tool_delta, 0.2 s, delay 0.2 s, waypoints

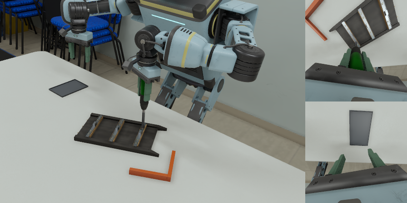R -280 560 1318, 0 100 0, -92 0 39, 70. L 12 537 972, 0 100 0, -53 0 85, 31. Base. Camera 1461, 4 50 87, 100 -8 0

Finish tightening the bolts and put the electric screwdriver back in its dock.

R500500500500500500500 L501501501500500500469 B500500500
